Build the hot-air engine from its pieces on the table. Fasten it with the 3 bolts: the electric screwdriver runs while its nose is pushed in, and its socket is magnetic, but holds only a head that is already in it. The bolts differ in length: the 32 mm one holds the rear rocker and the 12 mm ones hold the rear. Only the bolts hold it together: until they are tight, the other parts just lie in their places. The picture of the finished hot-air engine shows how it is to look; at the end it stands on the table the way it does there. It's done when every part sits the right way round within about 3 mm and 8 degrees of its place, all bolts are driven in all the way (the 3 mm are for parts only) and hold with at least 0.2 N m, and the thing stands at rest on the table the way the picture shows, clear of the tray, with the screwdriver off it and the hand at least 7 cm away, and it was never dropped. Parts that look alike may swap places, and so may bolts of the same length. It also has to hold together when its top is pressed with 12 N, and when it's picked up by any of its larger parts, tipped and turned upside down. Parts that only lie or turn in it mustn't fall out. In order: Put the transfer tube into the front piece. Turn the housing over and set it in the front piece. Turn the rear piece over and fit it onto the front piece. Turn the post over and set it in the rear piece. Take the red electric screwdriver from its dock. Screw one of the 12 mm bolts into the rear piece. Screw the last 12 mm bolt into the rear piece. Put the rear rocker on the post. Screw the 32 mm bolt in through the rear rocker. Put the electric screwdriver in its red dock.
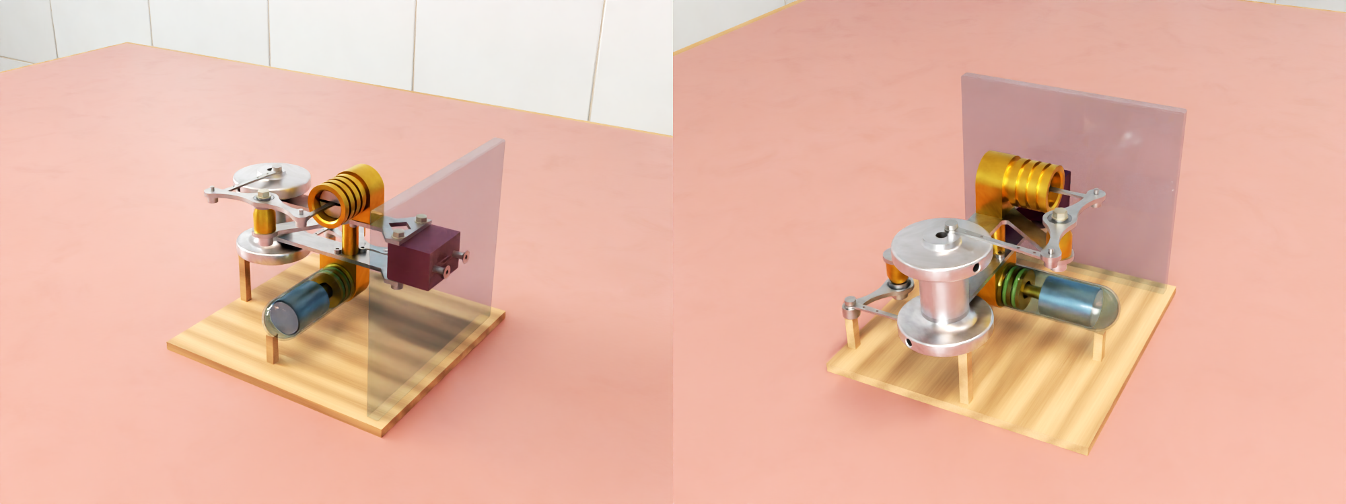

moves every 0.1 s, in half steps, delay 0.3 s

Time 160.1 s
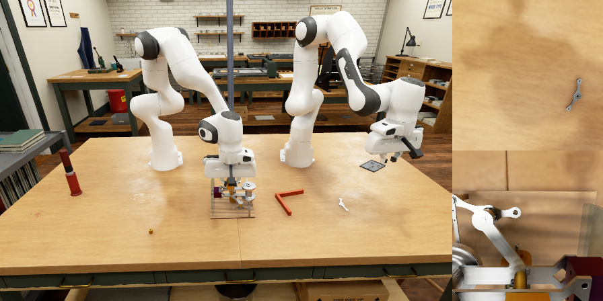C526 R498645466499600500400499498031e434516524 L643616458500600500402500481028e595506550

hold
hold
hold
R500504500500500500514
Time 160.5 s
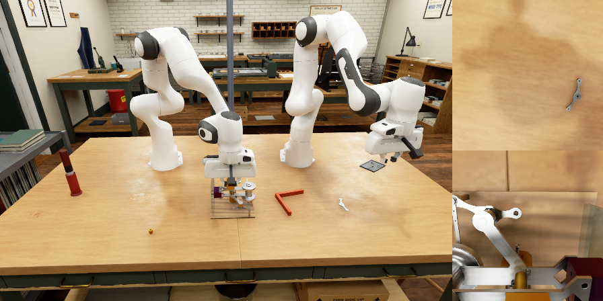C526 R498645466500600500400500498031e434516524 L643616458500600500402500481028e595506550

hold
hold
hold
hold
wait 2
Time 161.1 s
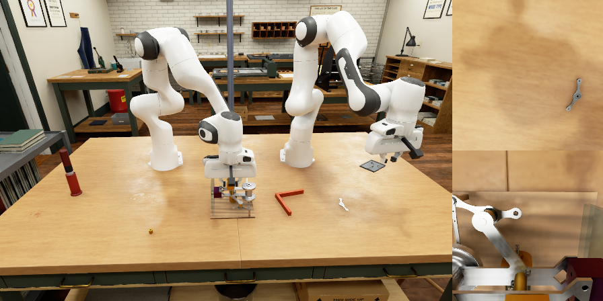C526 R498645466499600500400499498045e434516523 L643616458500600500402500481028e595506550

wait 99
R500494500 L494498497500502502505
R502478500 L479494486501506506500
R498462498500502500500 L458490474499514510500
R490456495 L435488464497522514497
R473456486500506500486 L418486457496528518500
